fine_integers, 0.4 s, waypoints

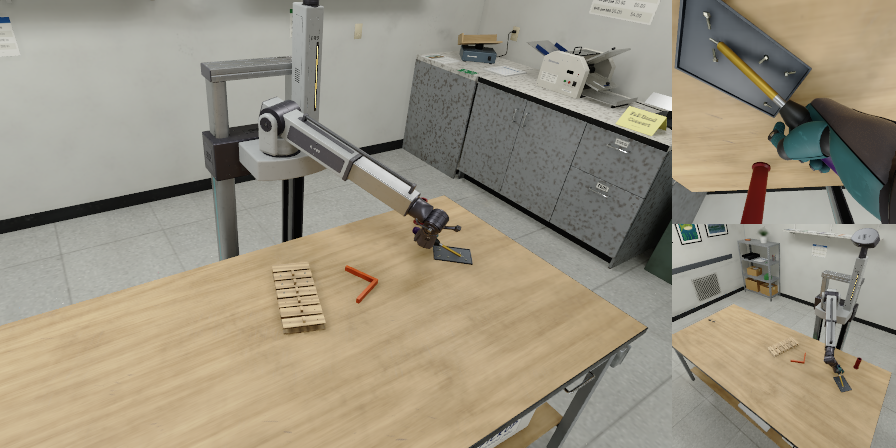R 542 415 808, -70 67 -27, 7 -31 -95, 0, tips 36 64 103, 19 31 73, 5 29 74, -8 26 68, -20 28 67. Base. Camera 1591 -749 1815, -69 47 -55, 53 85 6
54178,41482,80792,-18058,-5893,6796,0,3615,6379,10257,1916,3104,7347,540,2894,7389,-790,2600,6828,-1967,2768,6710,0,0,0

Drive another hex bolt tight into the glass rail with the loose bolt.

55588,42518,80849,-18084,-6116,6842,0,3398,6597,10120,2014,2954,6855,540,2872,7369,-895,2592,6426,-1691,2856,5308,1,5,0
